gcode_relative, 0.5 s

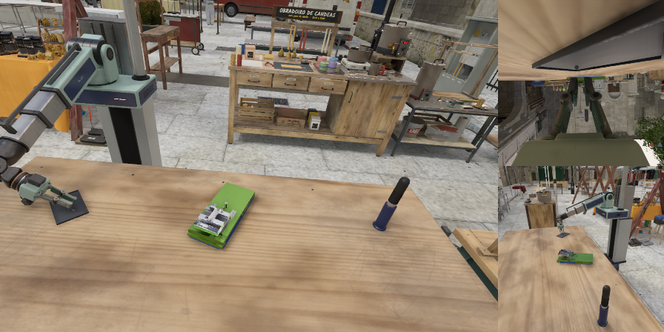R 650 131 41, 1 85 -52, -100 1 1, 11. Base. Camera 1292 711 686, -82 4 -57, -1 100 8

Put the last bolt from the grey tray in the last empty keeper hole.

G91 G1 X1.7 Y-28.4 Z-2.3 A2.0 B0.1 C-1.4 S11.2
